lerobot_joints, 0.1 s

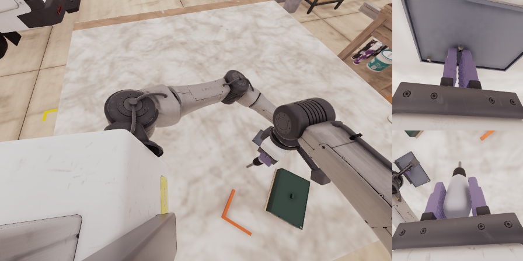R joints 109 -8 -102 92 104 -88 -21, 406 130 1062, 9 -20 -98, -89 -46 1, 34. L joints 68 32 -92 67 -111 69 -101, 628 261 778, 11 8 -99, -63 78 0, 8. Torso joints 330. Base. Camera 167 60 1457, 5 42 -91, 99 -12 0
{"right_j1.pos": 108.8, "right_j2.pos": -7.6, "right_j3.pos": -101.6, "right_j4.pos": 92.1, "right_j5.pos": 104.3, "right_j6.pos": -87.5, "right_j7.pos": -21.1, "right_grip.pos": 36, "left_j1.pos": 68.2, "left_j2.pos": 32.3, "left_j3.pos": -91.9, "left_j4.pos": 67.4, "left_j5.pos": -110.8, "left_j6.pos": 69.0, "left_j7.pos": -100.6, "left_grip.pos": 9, "t1.pos": 330.4, "forward.pos": 0.0, "left.pos": 0.0, "turn_left.pos": 0.0}

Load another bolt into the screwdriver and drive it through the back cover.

{"right_j1.pos": 108.8, "right_j2.pos": -7.5, "right_j3.pos": -101.5, "right_j4.pos": 92.1, "right_j5.pos": 104.4, "right_j6.pos": -87.5, "right_j7.pos": -21.2, "right_grip.pos": 14, "left_j1.pos": 68.2, "left_j2.pos": 32.3, "left_j3.pos": -91.9, "left_j4.pos": 67.5, "left_j5.pos": -110.9, "left_j6.pos": 68.9, "left_j7.pos": -100.6, "left_grip.pos": 10, "t1.pos": 330.5, "forward.pos": 0.0, "left.pos": 0.0, "turn_left.pos": 0.0}
